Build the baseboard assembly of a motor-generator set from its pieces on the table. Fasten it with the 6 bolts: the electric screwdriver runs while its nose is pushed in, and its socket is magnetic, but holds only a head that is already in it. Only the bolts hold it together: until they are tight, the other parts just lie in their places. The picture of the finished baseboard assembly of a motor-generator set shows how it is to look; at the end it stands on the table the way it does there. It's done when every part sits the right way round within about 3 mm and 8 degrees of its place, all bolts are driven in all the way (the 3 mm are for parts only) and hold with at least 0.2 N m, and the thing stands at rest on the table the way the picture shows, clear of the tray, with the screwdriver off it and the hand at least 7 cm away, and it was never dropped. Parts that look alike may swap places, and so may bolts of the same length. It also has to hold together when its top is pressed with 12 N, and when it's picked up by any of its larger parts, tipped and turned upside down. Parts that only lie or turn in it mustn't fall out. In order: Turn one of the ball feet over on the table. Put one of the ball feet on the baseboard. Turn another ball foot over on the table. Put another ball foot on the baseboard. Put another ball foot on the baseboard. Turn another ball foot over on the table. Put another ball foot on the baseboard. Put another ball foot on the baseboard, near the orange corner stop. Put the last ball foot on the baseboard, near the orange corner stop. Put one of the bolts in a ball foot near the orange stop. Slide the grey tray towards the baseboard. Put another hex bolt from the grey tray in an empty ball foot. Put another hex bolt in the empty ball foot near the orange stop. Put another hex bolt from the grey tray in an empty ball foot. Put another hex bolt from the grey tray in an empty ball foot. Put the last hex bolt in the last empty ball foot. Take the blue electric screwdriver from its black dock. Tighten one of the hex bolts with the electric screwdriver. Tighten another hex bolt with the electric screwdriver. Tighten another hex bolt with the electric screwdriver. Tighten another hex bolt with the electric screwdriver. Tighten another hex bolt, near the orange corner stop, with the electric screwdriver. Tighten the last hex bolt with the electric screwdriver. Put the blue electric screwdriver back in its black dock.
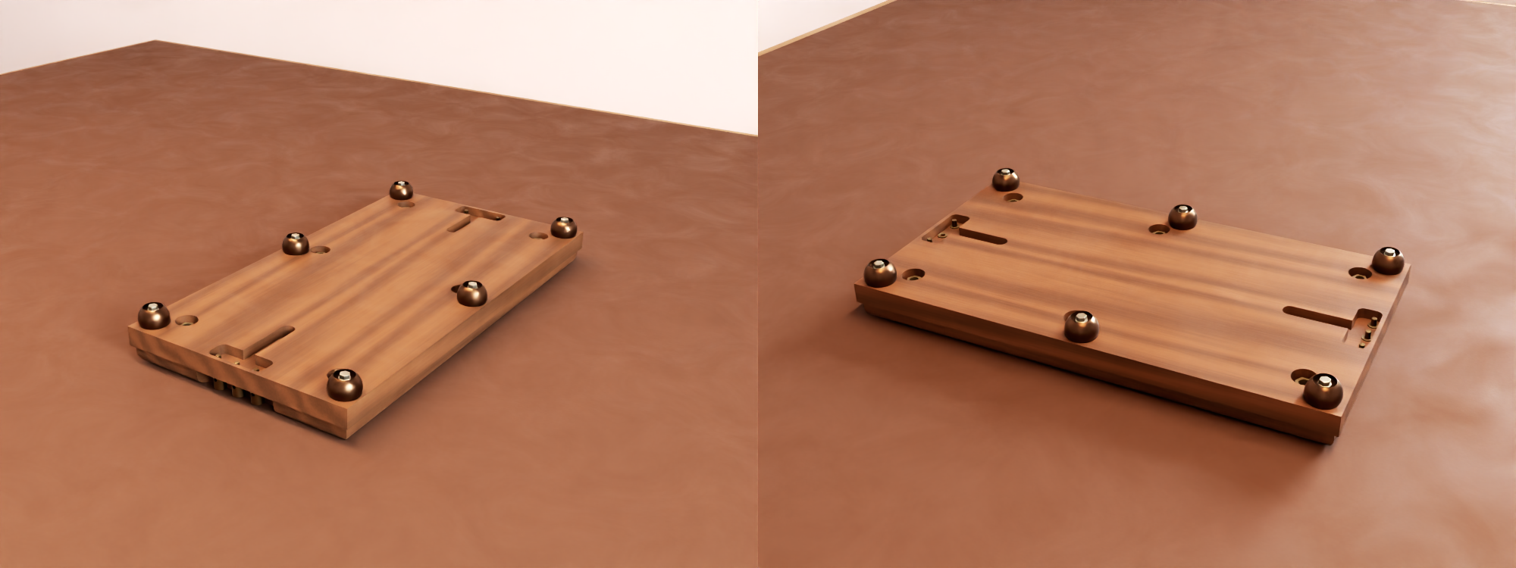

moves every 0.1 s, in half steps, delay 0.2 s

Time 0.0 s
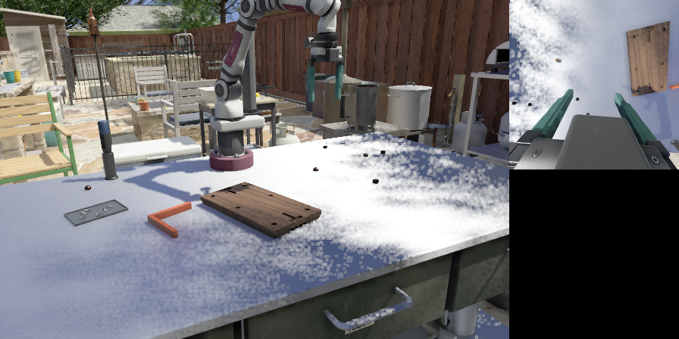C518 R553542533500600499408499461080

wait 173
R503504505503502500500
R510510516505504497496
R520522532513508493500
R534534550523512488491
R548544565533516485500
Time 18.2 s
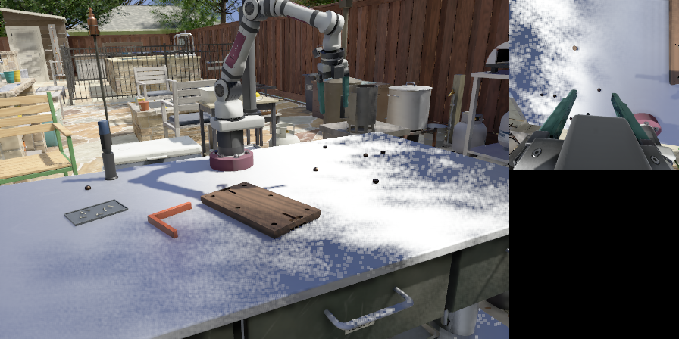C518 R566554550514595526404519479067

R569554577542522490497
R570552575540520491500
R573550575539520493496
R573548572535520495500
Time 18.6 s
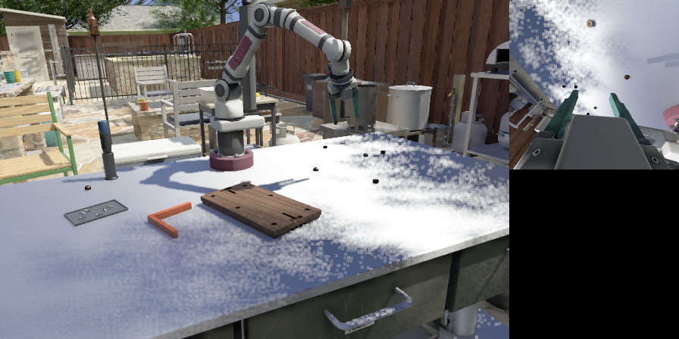C518 R578564564523585546404527498060

R573546572535520495497
R572546573535518498500
R570544575534518499500
R571542578531518500500
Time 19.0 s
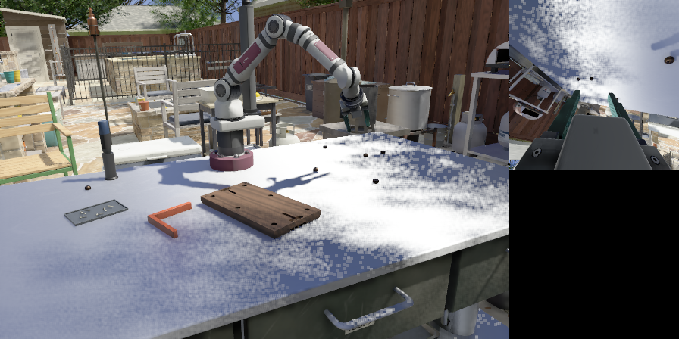C518 R594575581533569564406527519053

R571538578530518501495
R570536579529516503500
R567536580527516504497
R567536580526516503500
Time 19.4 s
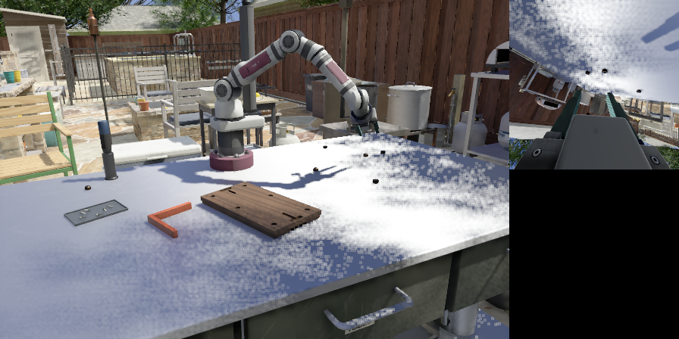C518 R609583597539555574408519534048

R565534581526516503500
R563534582525514505500
R560534582523514506497
R551540570519514505500
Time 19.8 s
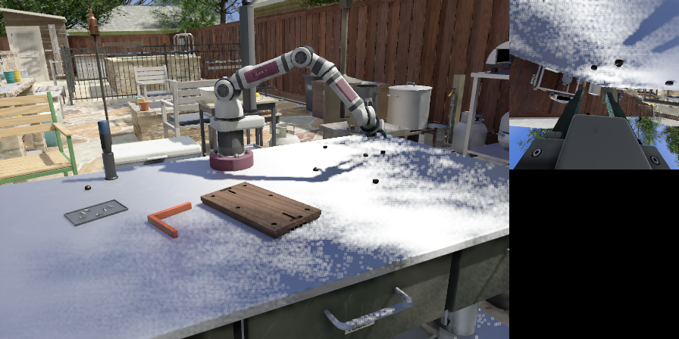C518 R622591614544543579411508545045

R538552554515510504500
R522552533509506502500
R509546515
R503530503501504498500
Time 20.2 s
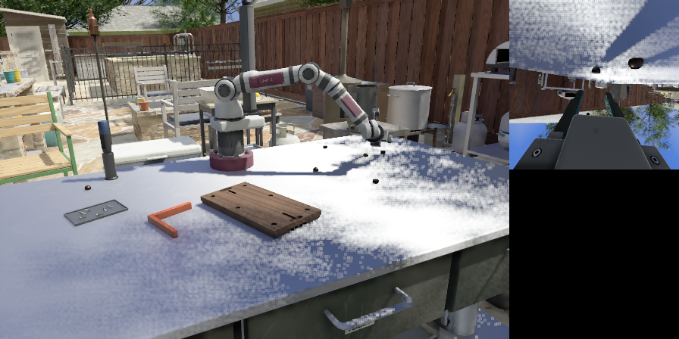C518 R630600625547537580414499550042

hold
hold
hold
hold
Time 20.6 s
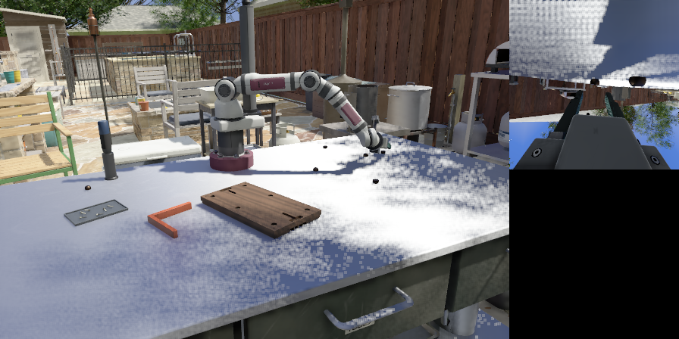C518 R630604626548536580414499552042

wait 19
R502502501500500500496
R502508501
R502516504
R504522508500500500496
R506526512
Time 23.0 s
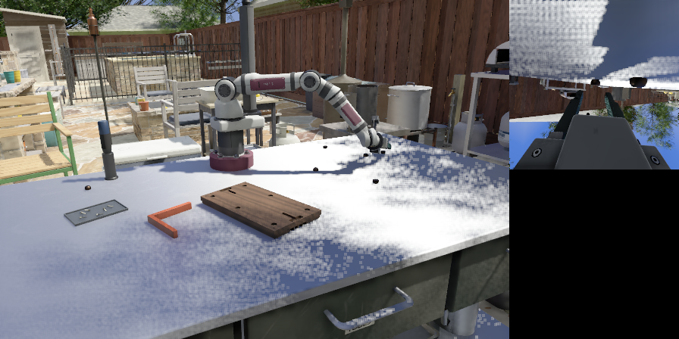C518 R630604626548536580415499552039

R505522509500500500497
R502518507
R502508504
hold
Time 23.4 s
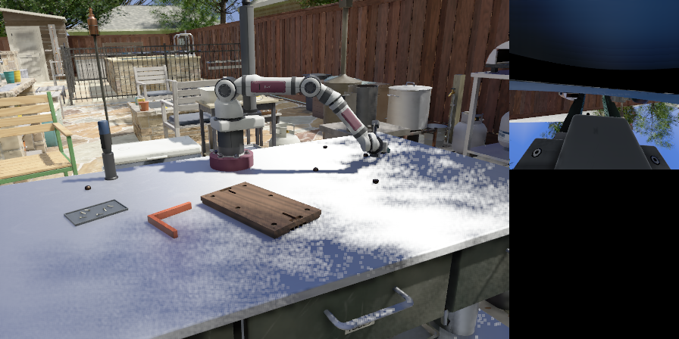C518 R631609628548536580414499552032

hold
R502502501500500500496
hold
R500502500500500500496
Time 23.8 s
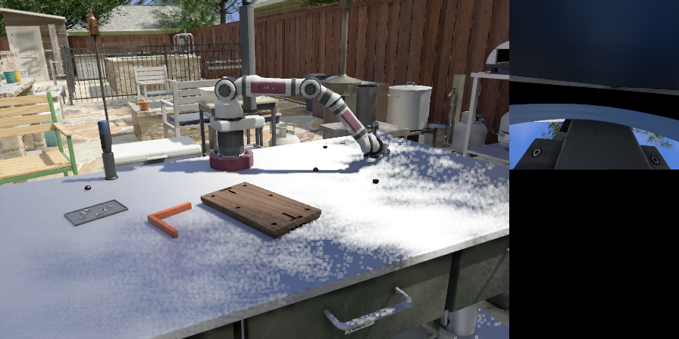C518 R632610628548536580414499552029

hold
R500502500499500502496
hold
R499502502500500500496
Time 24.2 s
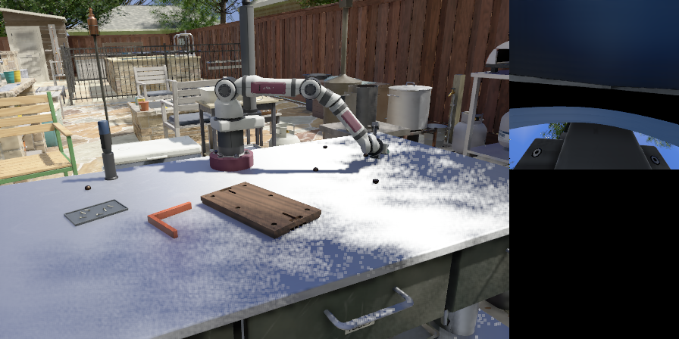C518 R632610628548535580414499552025

hold
hold
hold
R500502500499500502496
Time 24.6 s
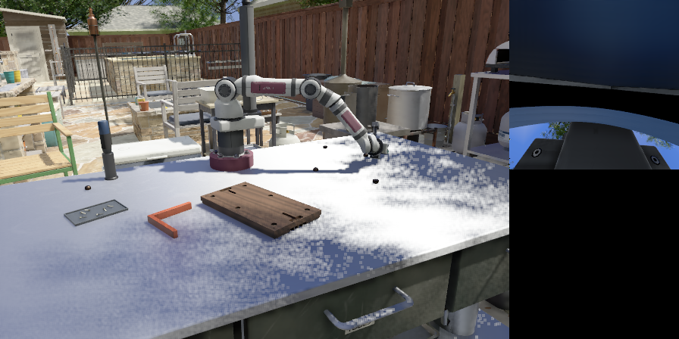C518 R632610628548535580415499552019

hold
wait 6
R500500500497500500500
R500496500493500505500
R500490500488500508500
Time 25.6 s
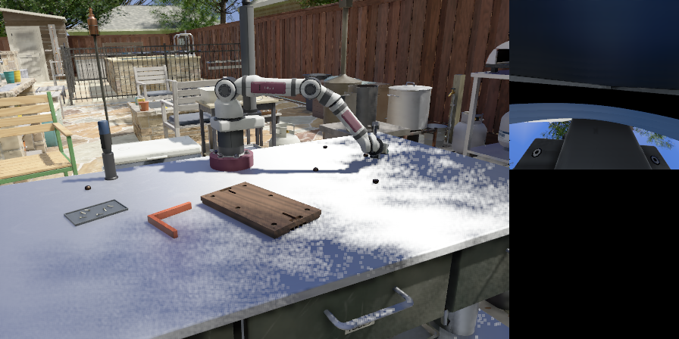C518 R632610628548536580415499552019

R500484500481500511500
R500482500477500512500
R500484500481500511500
R502490501486496501500
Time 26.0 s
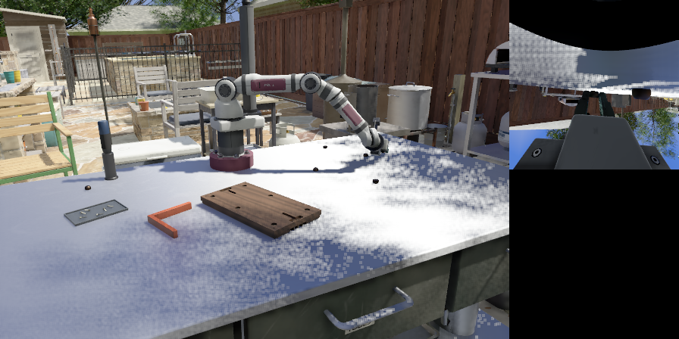C518 R632608628546546576415500552019

R500496500486486486500
R500498500478476470500
R500500500471466453500
R500500500464456440500
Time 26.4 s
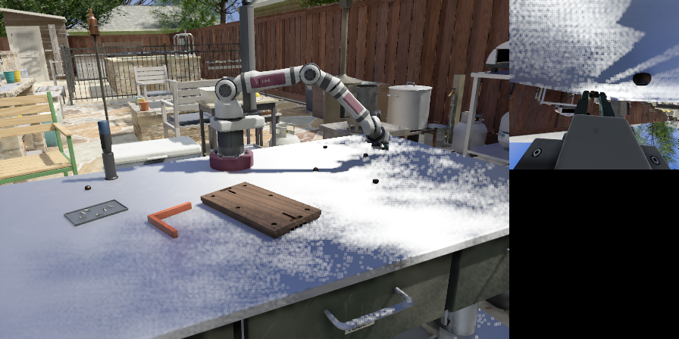C518 R632606628543554572412509546019

R500500500459448430500
R500500500454444427500
R500500500452442423500
R500500500452442420500
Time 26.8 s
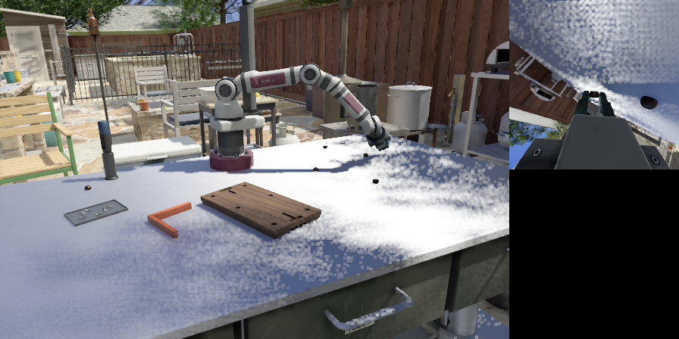C518 R632606628544554572417555509019

R500500500452442420500
R500500500450442421500
R500500500450442421500
R500500500450440421500
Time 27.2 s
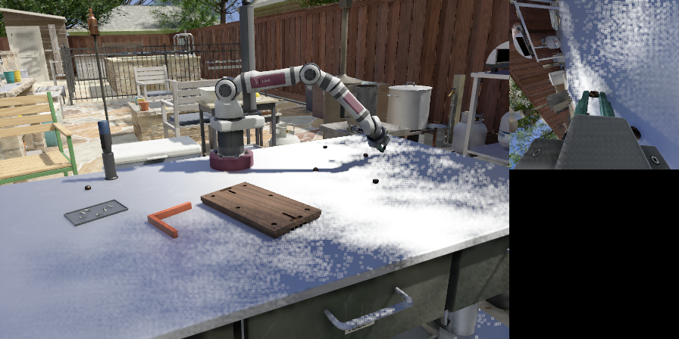C518 R632605629545554572466584458019

R500500500452440420500
R500500500453442421500
R500500500454444424500
R500500500457448429500
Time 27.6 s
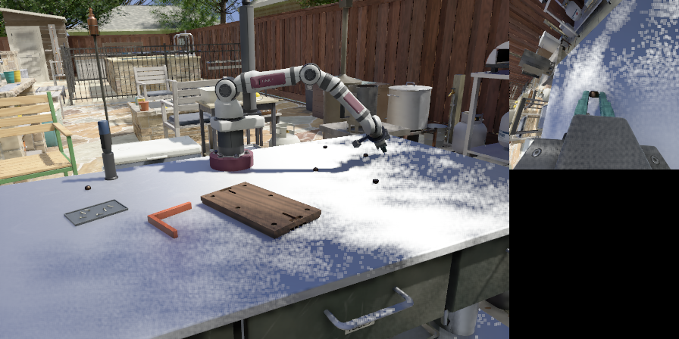C518 R631605629545553572526569433019

R500500500462456439500
R500500500471464450500
R500498500478474464500
R500502500486484476500
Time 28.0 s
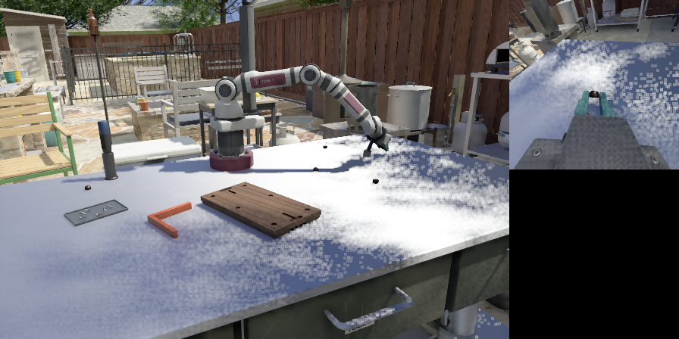C518 R631606629545552572578517439019

R500510500492492488500
R500520500
R502522501500500500500
R502516501
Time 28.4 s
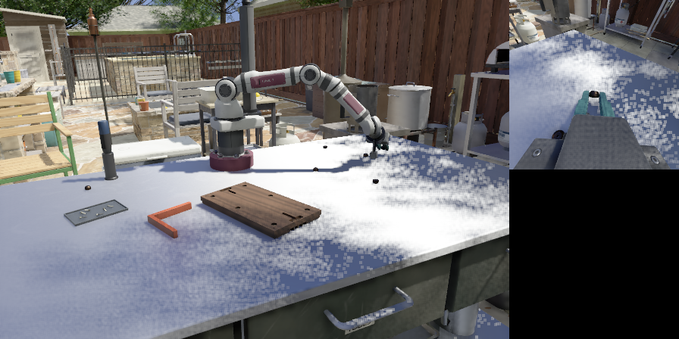C518 R630607629545553572585500447019

R500508500
R500502500500500500514
R500502500500500500512
hold
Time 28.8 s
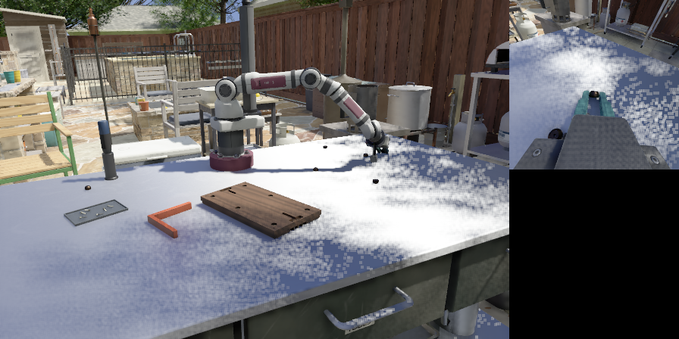C518 R631610629545552572585500447019

hold
hold
hold
hold
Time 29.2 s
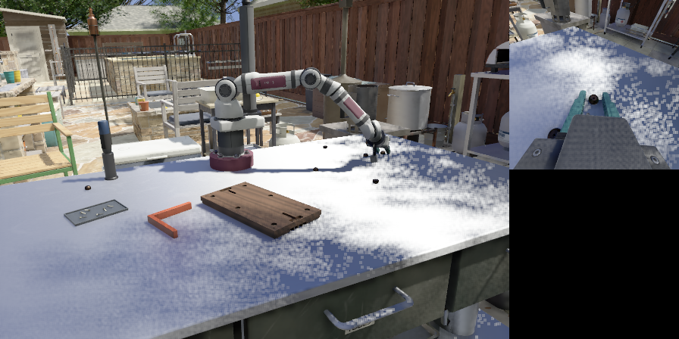C518 R631610629545552572585500447031

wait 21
R499498502499500502500
R499490502495500503500
R500484500487502510505
R500482500472504519500
R500484500461506525500
R500484497456506529500
